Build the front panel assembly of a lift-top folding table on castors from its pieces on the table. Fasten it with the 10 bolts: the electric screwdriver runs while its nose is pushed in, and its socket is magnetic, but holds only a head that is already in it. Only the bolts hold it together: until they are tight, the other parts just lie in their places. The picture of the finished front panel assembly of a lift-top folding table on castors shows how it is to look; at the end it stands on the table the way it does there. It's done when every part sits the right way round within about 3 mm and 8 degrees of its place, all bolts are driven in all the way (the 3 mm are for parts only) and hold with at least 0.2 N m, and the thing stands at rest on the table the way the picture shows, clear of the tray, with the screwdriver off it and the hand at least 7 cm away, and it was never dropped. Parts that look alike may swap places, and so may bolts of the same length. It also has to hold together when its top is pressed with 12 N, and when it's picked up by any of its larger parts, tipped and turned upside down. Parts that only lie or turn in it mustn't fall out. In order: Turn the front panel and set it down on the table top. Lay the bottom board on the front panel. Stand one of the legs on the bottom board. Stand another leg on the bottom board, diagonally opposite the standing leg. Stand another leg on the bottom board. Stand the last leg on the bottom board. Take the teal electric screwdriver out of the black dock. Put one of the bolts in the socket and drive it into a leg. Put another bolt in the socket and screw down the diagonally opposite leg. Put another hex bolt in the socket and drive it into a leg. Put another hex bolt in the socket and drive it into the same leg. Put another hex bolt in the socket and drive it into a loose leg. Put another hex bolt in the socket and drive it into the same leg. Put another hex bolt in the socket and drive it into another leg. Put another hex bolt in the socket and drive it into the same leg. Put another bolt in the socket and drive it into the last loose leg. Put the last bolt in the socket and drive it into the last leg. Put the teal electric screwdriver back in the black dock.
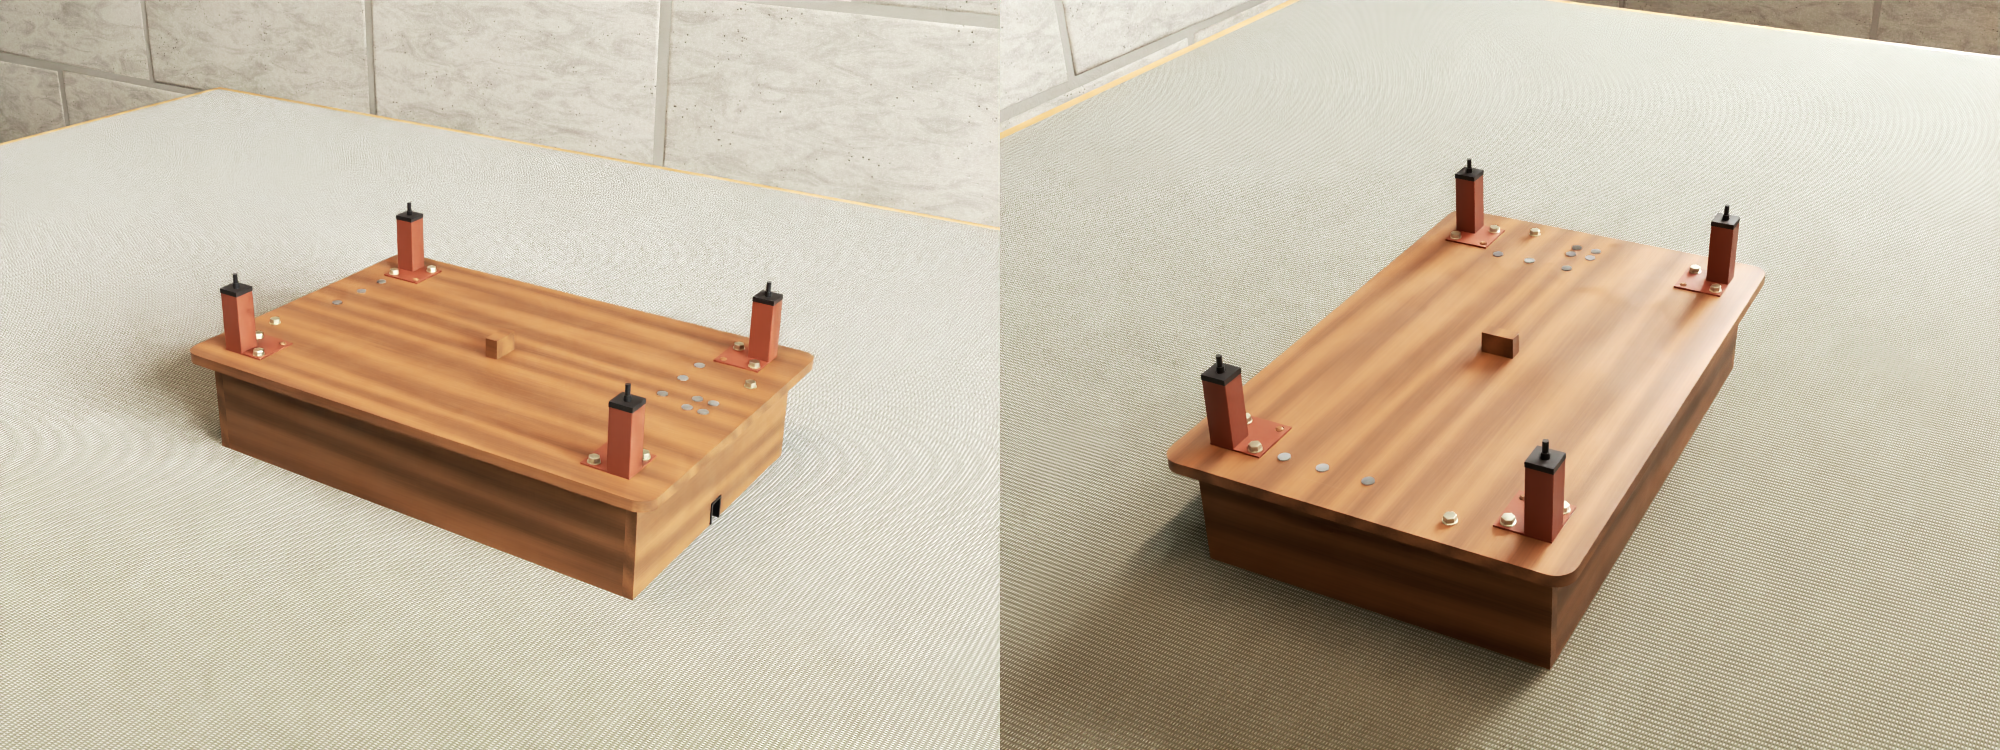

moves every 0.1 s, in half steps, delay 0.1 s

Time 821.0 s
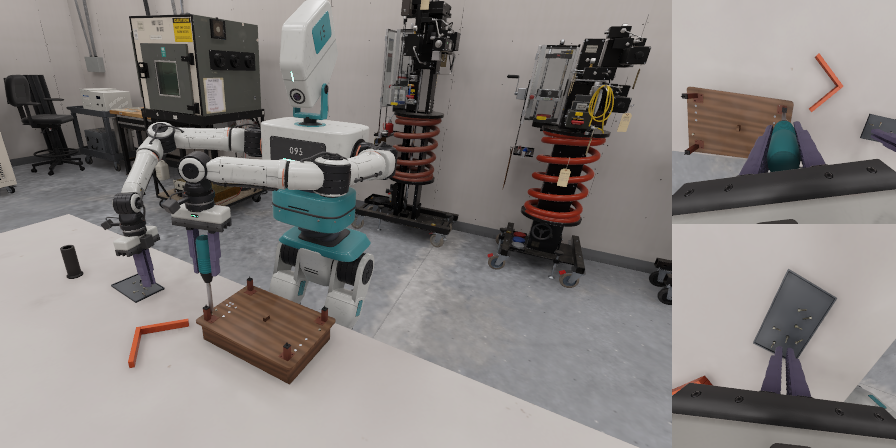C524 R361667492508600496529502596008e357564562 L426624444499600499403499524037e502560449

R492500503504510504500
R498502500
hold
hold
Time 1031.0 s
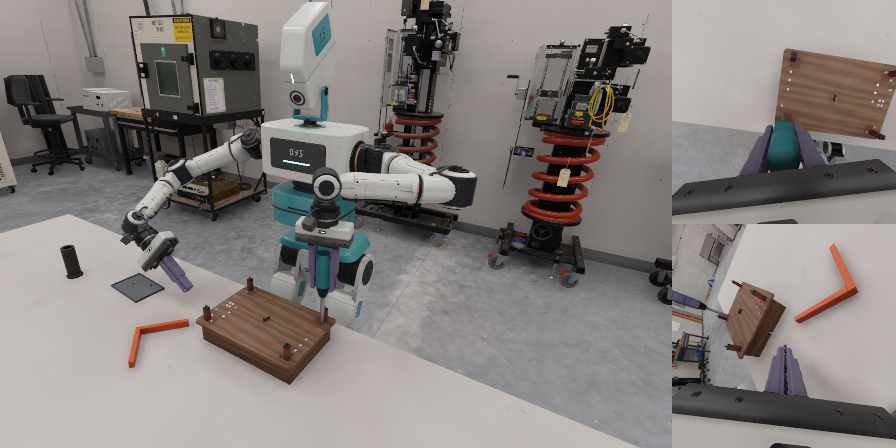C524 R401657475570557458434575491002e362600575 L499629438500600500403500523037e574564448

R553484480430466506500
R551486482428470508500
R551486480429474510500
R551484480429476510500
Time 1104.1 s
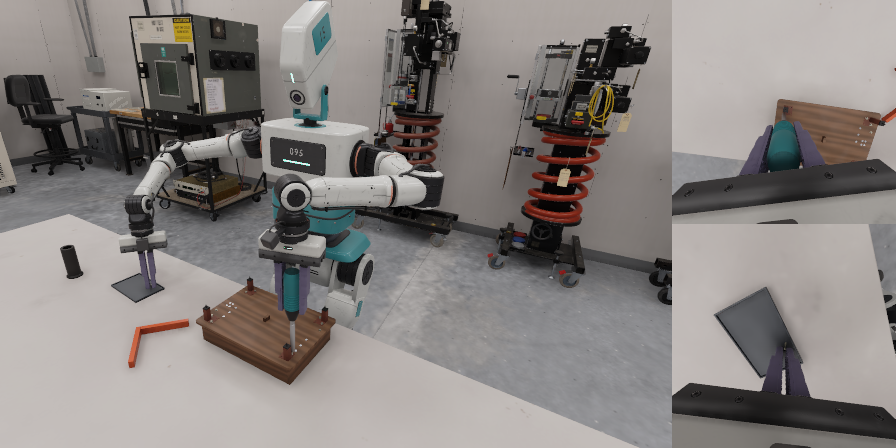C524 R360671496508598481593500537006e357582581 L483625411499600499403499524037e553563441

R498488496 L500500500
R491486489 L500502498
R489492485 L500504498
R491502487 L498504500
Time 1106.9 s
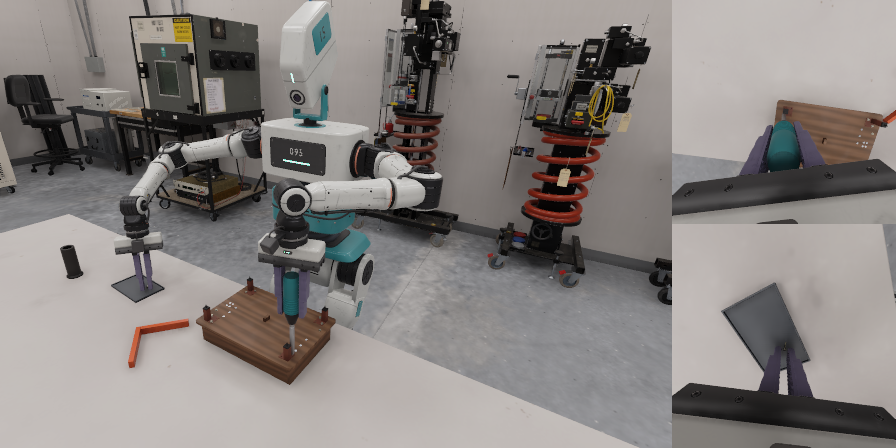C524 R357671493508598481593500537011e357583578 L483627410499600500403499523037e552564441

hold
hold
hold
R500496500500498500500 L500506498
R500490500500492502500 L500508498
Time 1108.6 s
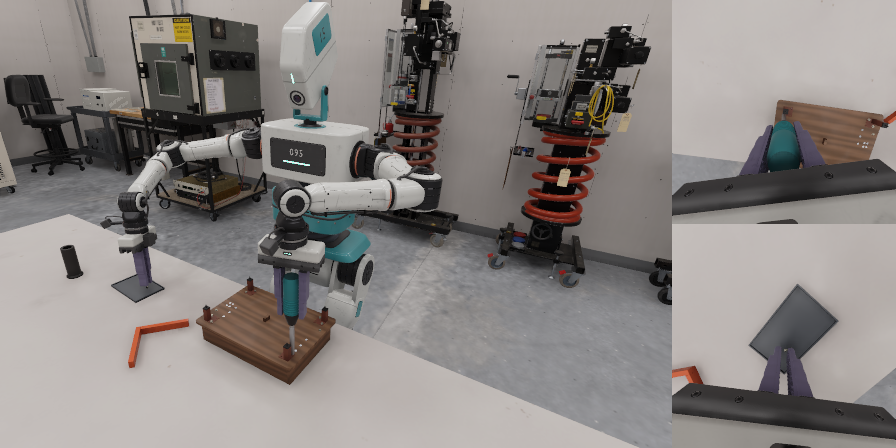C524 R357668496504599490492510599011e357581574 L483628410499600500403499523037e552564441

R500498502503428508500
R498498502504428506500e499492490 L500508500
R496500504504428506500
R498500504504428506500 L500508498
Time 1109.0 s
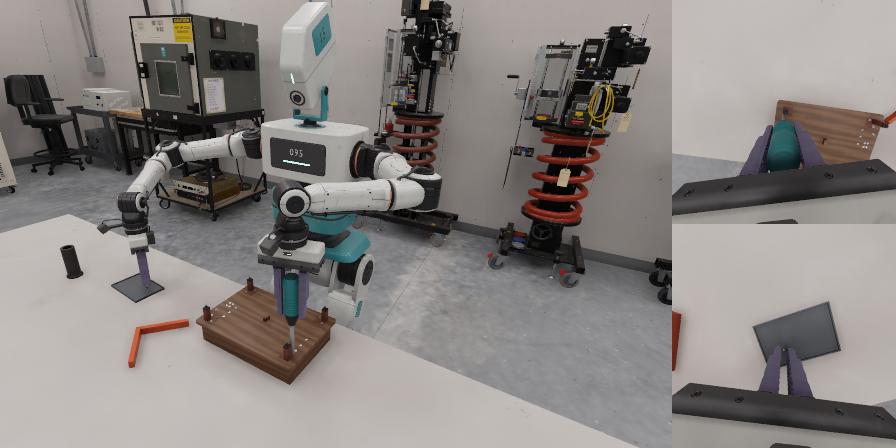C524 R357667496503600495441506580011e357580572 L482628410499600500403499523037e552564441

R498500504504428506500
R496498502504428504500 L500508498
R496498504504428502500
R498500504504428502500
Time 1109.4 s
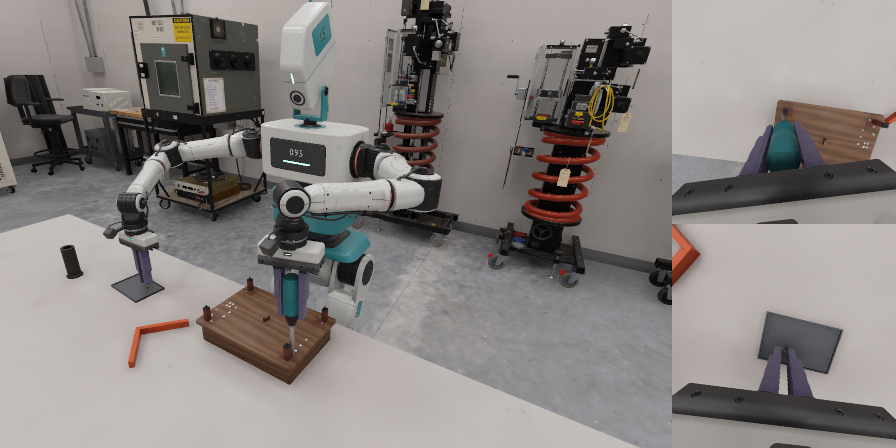C524 R356667498501600498410501544011e357580571 L482628410499600500403499523037e552564440

R498500502506428502500 L502508498
R498498502506430502500e501492486
R498498502506440502500
R498500500504452502500
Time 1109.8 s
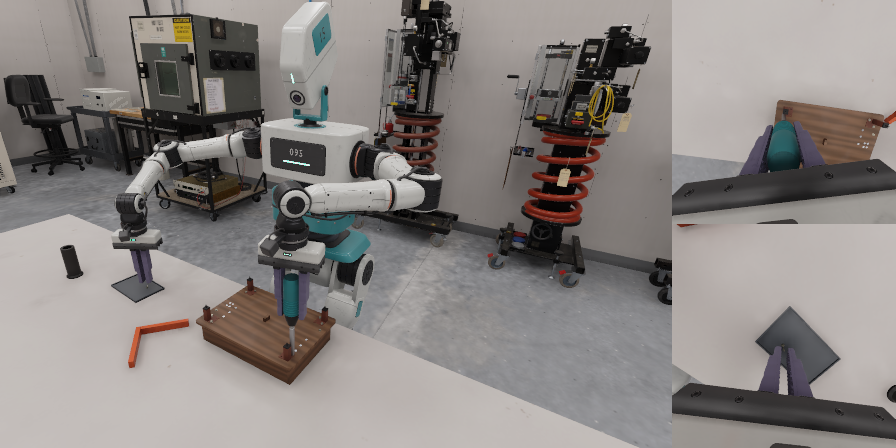C524 R355667498500600503400500491011e357579569 L482628410499600500403499523037e552564441

R498502500502466500500 L500508498
R500500502502480500500
R500498502502492500500
hold
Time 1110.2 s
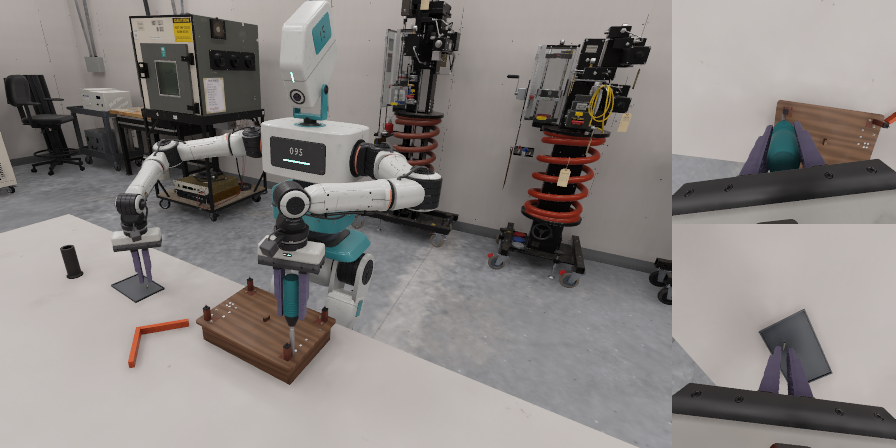C524 R355667499498600505407500464011e357579568 L482629410499600500403499523037e552564440

hold
hold
hold
hold
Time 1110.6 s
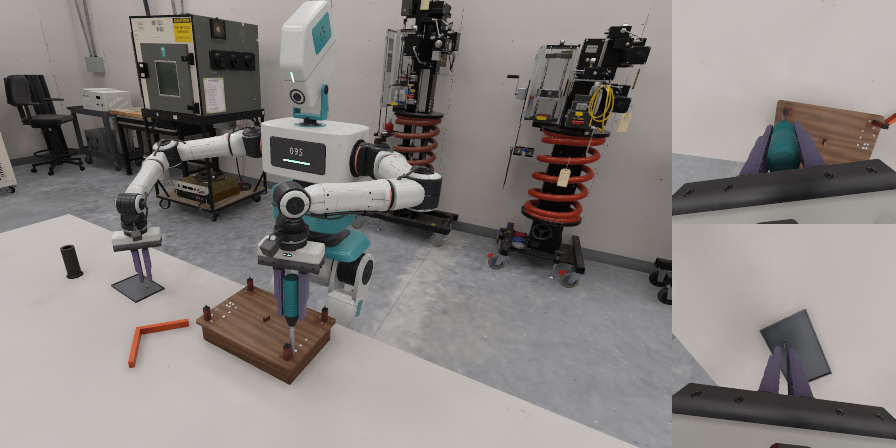C524 R355666499498600505407500463011e357579568 L482629410499600500403499523037e552564440

hold
hold
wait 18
R500502498
R500506500
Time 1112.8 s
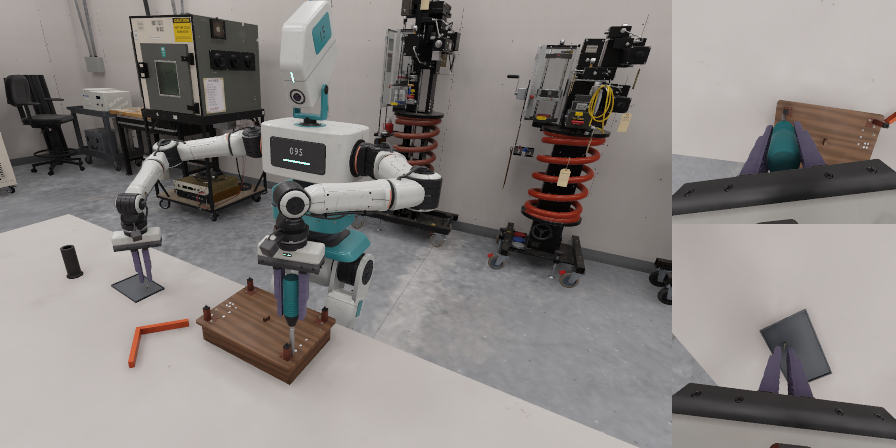C524 R355666499498600505407500464011e357579568 L482629410499600500403499523037e552564440

R500512502 L500508498
R498516502500502500500
R498520502
R500518502500502500500
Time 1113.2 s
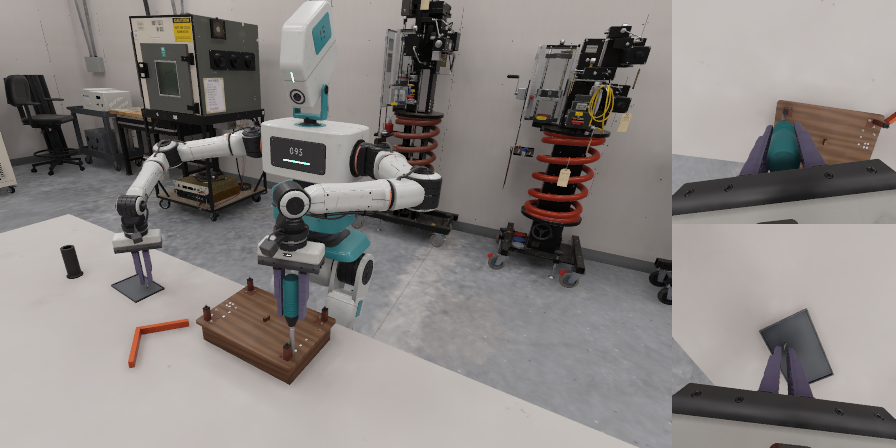C524 R355669499498600505407500464011e357580567 L482629410499600500403499523037e552564440

R500512500
R500508500
R500506500
R500504498
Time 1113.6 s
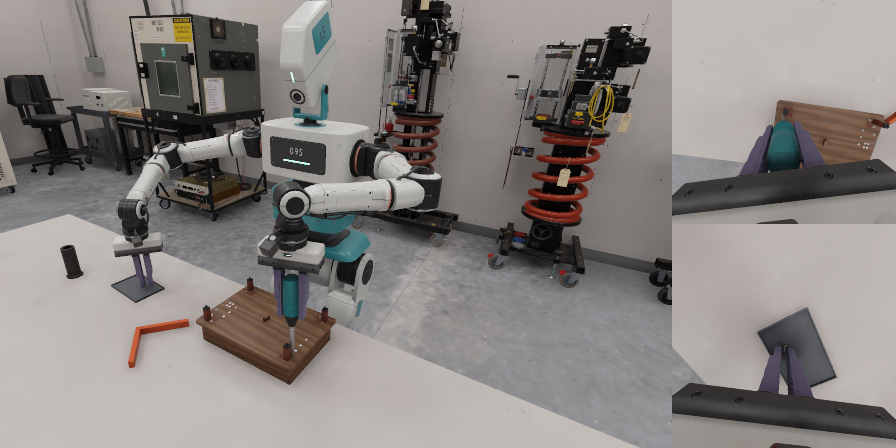C524 R355672500498600505406500465011e357581567 L482629410499600500403499523037e552564440

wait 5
R500502498500500500497
hold
R500502500500500500497
R500502500500500500504
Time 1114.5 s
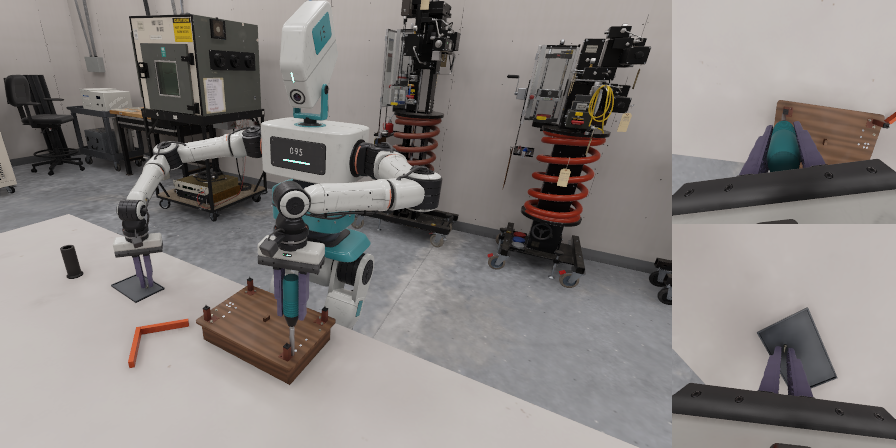C524 R355672500498600505406500465008e357581567 L482629410499600500403499523037e552564440

R500502500500500500504
hold
R498502500500500500504
hold
hold
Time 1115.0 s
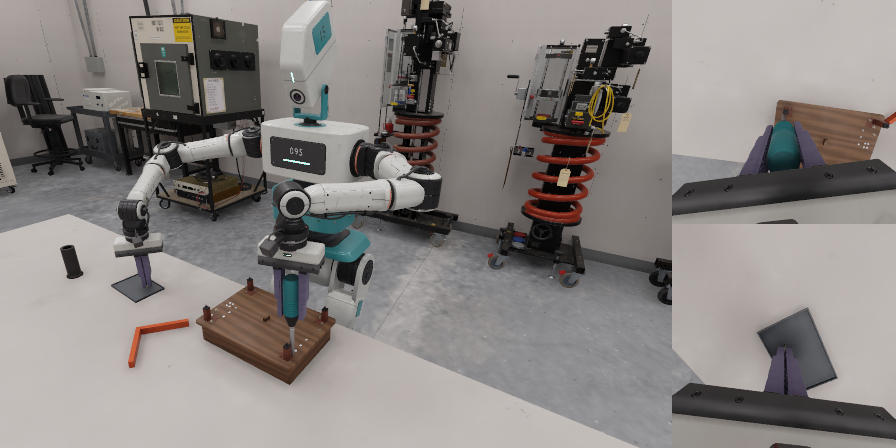C524 R355672500498600505406500465002e357581567 L482629410499600500403499523037e552564440

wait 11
R500502498
R504496498500500498500 L500506498
R512488495498498494500 L500504498
R533478483491492485500 L500502498
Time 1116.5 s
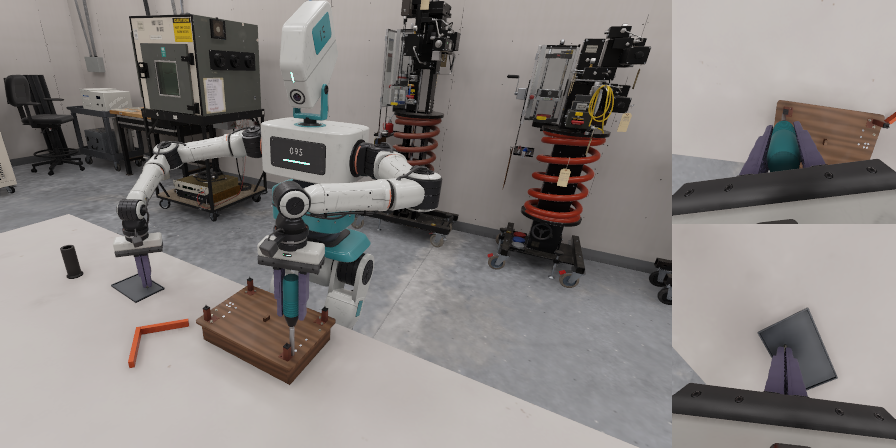C524 R355671499499600504406501465002e357581567 L482629410499600500403499523037e552564440

R556474471484484473500
R579476463475478462500 L500506498
R595478456466476453500 L500510498
R602478451462476451500 L500512498
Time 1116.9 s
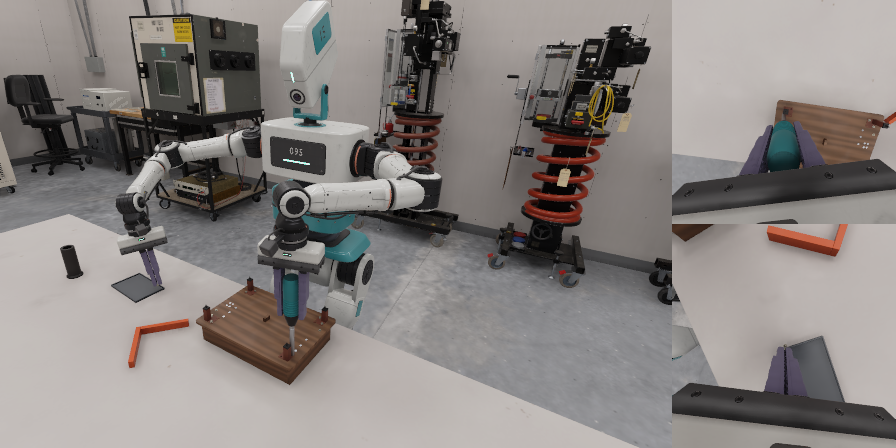C524 R369666493522597491414515452002e357581571 L482628410499600500403499523037e552564440

R604476447458476451500
R604474447454476454500 L500510500
R604474447452478454500e508538501
R600472448450482456500
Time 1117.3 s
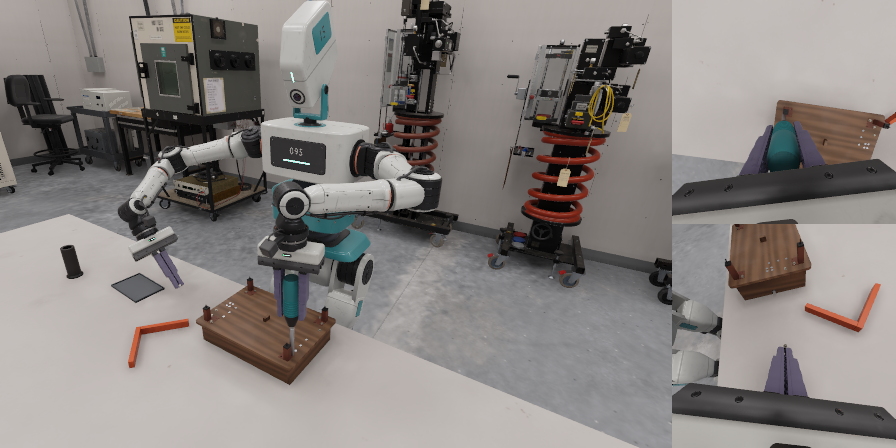C524 R392660482557576469432523431002e358586574 L482629410499600500403499523037e552564440

R596470448448484458500
R596468448446488458500
R596470448449490460500
R592476450455492468500
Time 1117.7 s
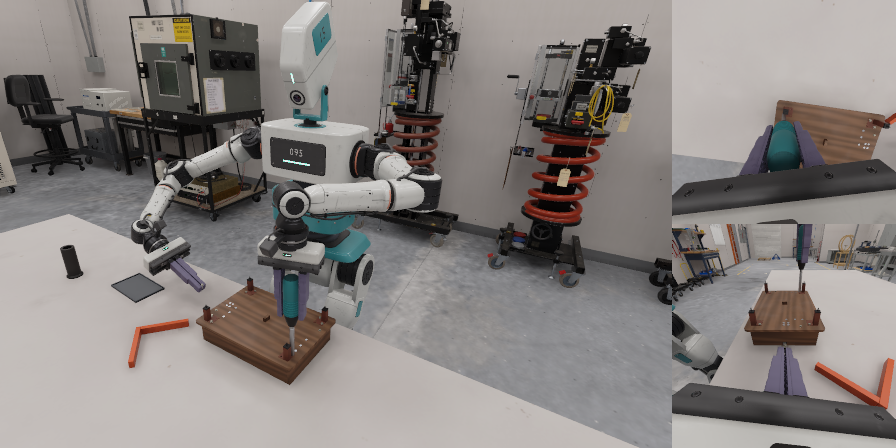C524 R415653469582534453448510415002e364603570 L482629410499600499403499523037e552564440

R589482455464496475500
R583490457477500484500
R577498460489500493500
R571502462
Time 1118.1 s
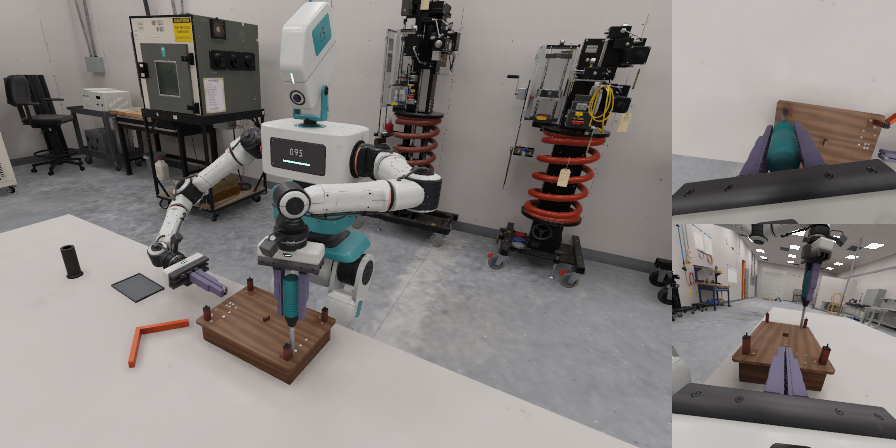C524 R432651460586514450450500414002e371614565 L482629410499600499403499523037e552564440

R565504463e519508462
R552508470
R536514479
R521516488
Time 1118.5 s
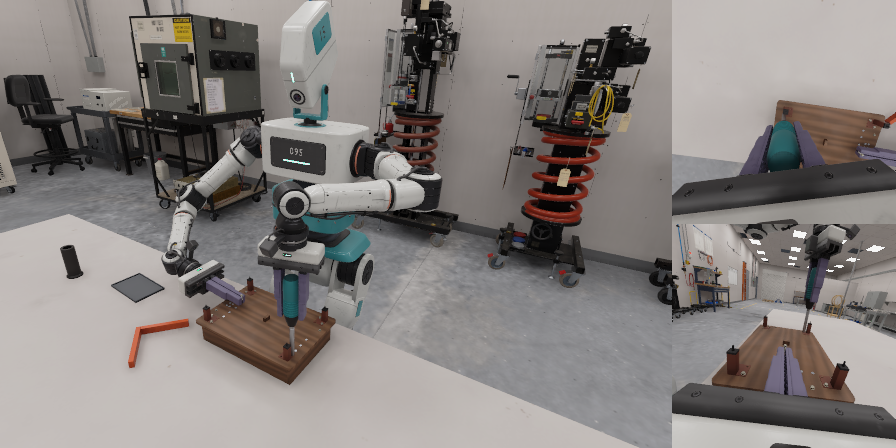C524 R445652453586514451450500413002e376617557 L482629410499600500403499523037e552564440

R512516495
R506518498
R502520498
R500520500
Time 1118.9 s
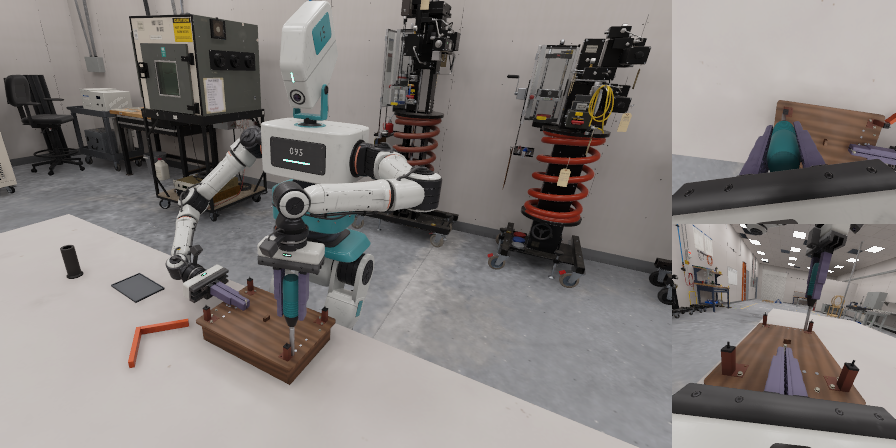C524 R447654452586513451450500413002e379619555 L482629410499600499403499523037e552564440

R498524500
hold
hold
hold
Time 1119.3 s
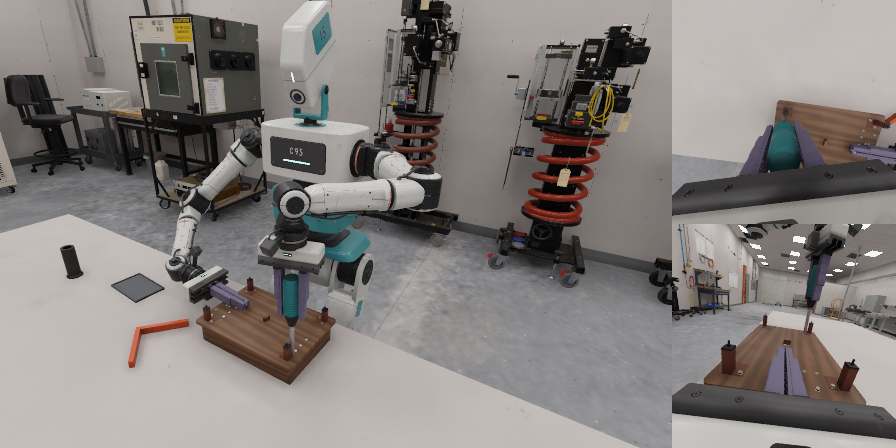C524 R447654452586511451450499413002e380620555 L482629410499600499403499523037e552564440

hold
hold
hold
hold
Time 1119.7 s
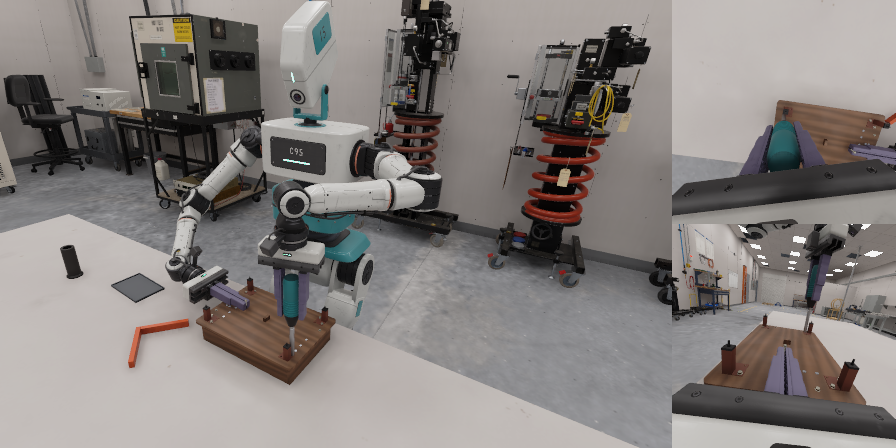C524 R447654452586511451450500413002e380620555 L482629410499600499403499523037e552564440

hold
hold
hold
hold
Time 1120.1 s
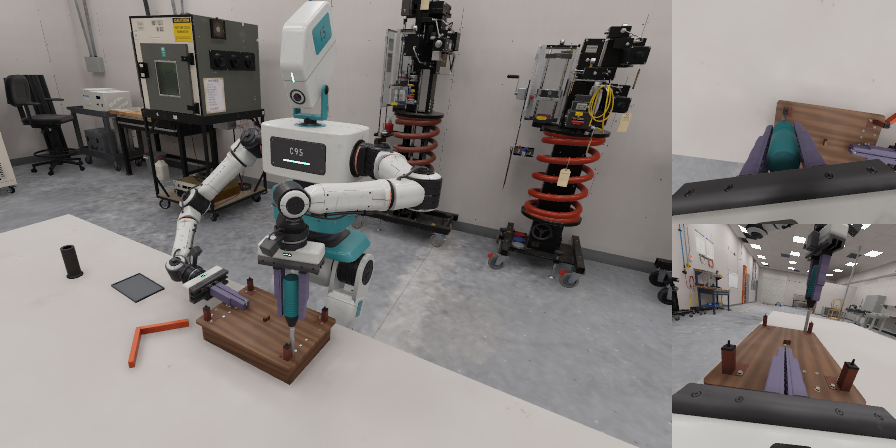C524 R447654452586511451450500413002e380620555 L482629410499600499403499523037e552564440

hold
hold
hold
hold
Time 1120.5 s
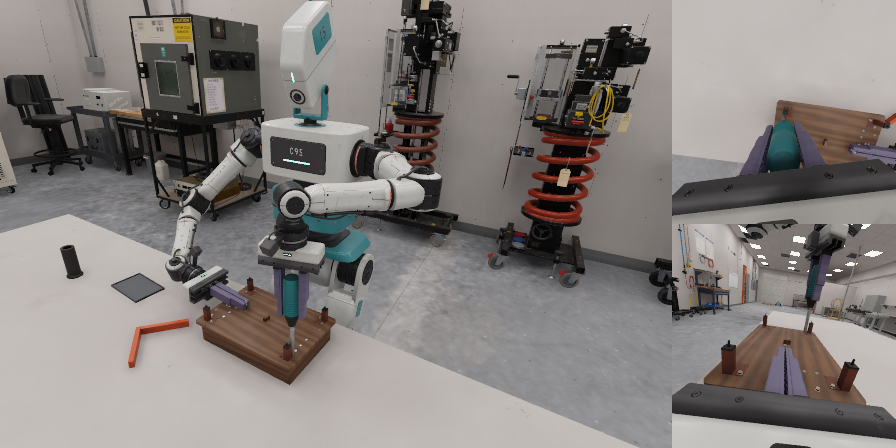C524 R447654452586511451450500413002e380620555 L482629410499600499403499523037e552564440

hold
hold
hold
hold
